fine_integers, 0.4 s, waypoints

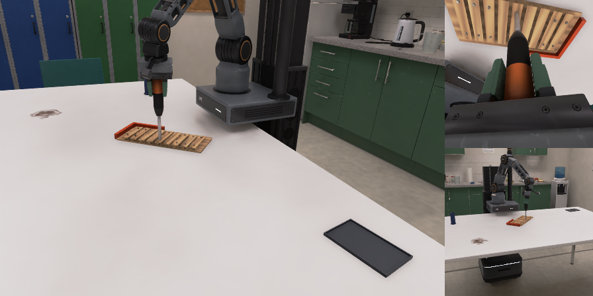R 428 177 188, -5 -13 -99, 93 -37 0, 33. Base. Camera 726 1208 469, -42 -81 -41, -89 45 3
42759,17705,18803,25321,17098,-1813,3320,0,0,0

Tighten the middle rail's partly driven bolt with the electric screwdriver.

42758,17713,18529,25326,17104,-1810,13,2,2,-3
